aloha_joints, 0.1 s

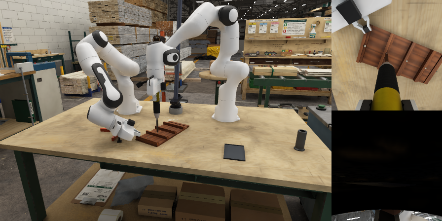R joints -28 49 43 123 40 44 39, 504 -100 40, -35 79 -50, -92 -40 -1, 0. L joints 30 5 14 129 -2 47 -45, 440 -10 232, 0 0 -100, -100 0 0, 35. Camera 1548 340 538, -92 -25 -31, -25 97 -2
[0.528, 0.080, 0.246, 2.249, -0.027, 0.818, -0.779, 0.44, -0.489, 0.848, 0.747, 2.151, 0.698, 0.772, 0.683, 0.00]

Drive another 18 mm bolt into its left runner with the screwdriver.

[0.528, 0.080, 0.246, 2.248, -0.026, 0.819, -0.779, 0.34, -0.484, 0.856, 0.741, 2.149, 0.695, 0.763, 0.683, 0.00]
